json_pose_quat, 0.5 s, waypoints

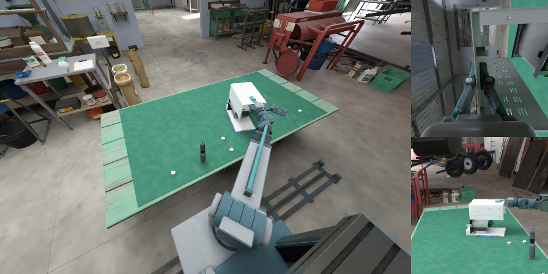R 584 -523 265, 95 -32 3, 2 -2 -100, 0. Base. Head -28 50. Camera 24 133 806, 57 -31 -76, -47 -88 0
{"arm": {"position": [0.584, -0.523, 0.265], "rotation": [0.415, -0.408, 0.566, -0.584], "gripper": 0.000}, "base": [0.000, 0.000, 0.000], "head": [-0.493, 0.865]}

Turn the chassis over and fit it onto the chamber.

{"arm": {"position": [0.585, -0.523, 0.253], "rotation": [0.415, -0.409, 0.566, -0.584]}}
